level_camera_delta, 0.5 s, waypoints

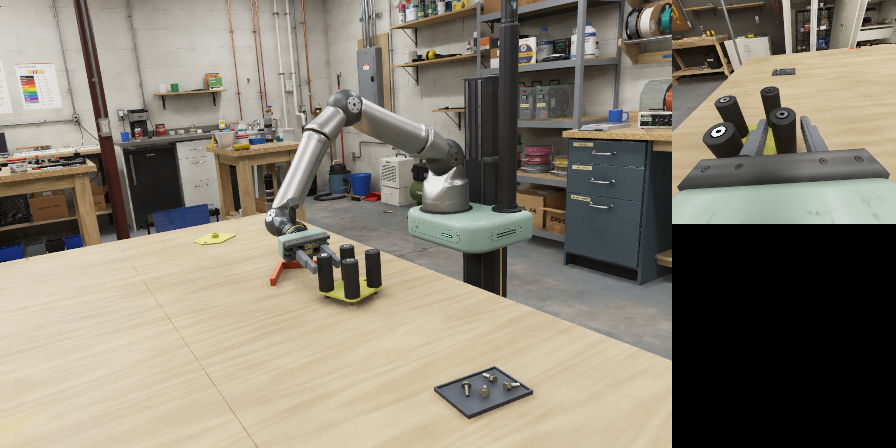R -50 350 1036, 50 26 -83, -86 0 -51, 47. Base. Camera 426, -2 24 97, 100 7 0

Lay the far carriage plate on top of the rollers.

R416472631512492541500 B500500500
